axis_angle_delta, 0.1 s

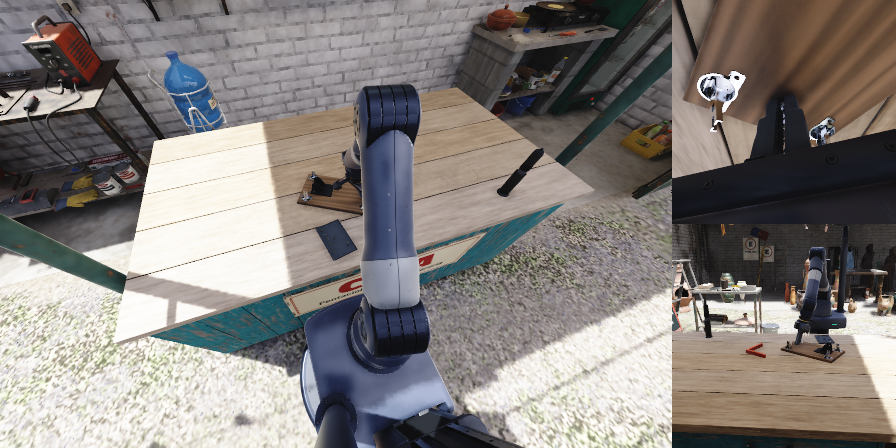R 555 -162 791, 10 -27 -96, 94 35 0, 5. Base. Camera 9 131 1469, 54 -18 -82, -31 -95 0

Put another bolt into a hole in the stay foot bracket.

position: 0.0 0.0 -0.2; gripper: 2.0
base: 0.0 0.0 0.0
